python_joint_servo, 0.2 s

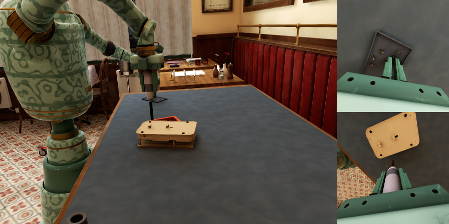R joints -52 141 40 114 122 -66 8, 429 -230 250, 0 -1 -100, 94 -34 0, 33. L joints 36 60 -49 62 95 -78 -15, 417 549 19, 0 0 -100, 53 85 0, 8. Torso joints 375. Base. Camera 474 -1170 465, 2 95 -31, 100 -4 -6
right.servo_j([-0.909, 2.461, 0.703, 1.991, 2.131, -1.153, 0.137])
right.gripper.move(0.033)
left.servo_j([0.627, 1.044, -0.859, 1.075, 1.655, -1.355, -0.264])
left.gripper.move(0.008)
torso.move(0.375)
base.move(0.000, 0.000, 0.000)

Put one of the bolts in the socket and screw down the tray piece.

right.servo_j([-0.907, 2.459, 0.704, 1.993, 2.133, -1.154, 0.136])
right.gripper.move(0.023)
left.servo_j([0.627, 1.036, -0.859, 1.062, 1.650, -1.348, -0.273])
left.gripper.move(0.009)
